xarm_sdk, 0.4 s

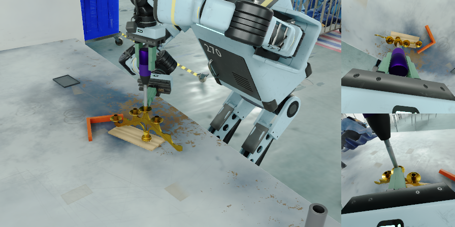R 482 75 895, 72 62 -31, 66 -75 0, 0. L 491 92 1034, 3 0 -100, 35 -94 1, 36. Base. Camera 1000 1012 1442, -48 -73 -48, -84 54 1
right.set_servo_cartesian([481.8, 75.3, 895.2, -179.8, -72.1, 40.8])
right.set_gripper_position(0)
left.set_servo_cartesian([491.0, 91.6, 1034.2, 179.3, -1.4, 20.3])
left.set_gripper_position(277)
base.move(0.0, 0.0, 0.0)

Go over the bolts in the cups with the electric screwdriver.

right.set_servo_cartesian([481.2, 74.9, 883.7, -179.7, -70.0, 40.8])
right.set_gripper_position(1)
left.set_servo_cartesian([493.1, 86.8, 1028.7, 179.8, -0.8, 20.2])
left.set_gripper_position(2)
base.move(-0.2, 0.0, 0.0)
